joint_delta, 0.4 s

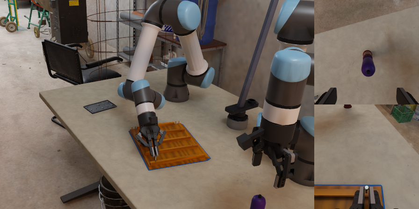R joints 21 34 118 185 54 137, 525 60 820, 19 71 -68, 97 -25 0, 6. L joints -34 0 97 98 90 -49, 543 581 1057, 1 0 -100, -26 -97 0, 85. Camera 1157 989 1547, -51 -75 -43, -83 55 4

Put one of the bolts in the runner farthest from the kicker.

R500513500513500501494 L500502498497501500500
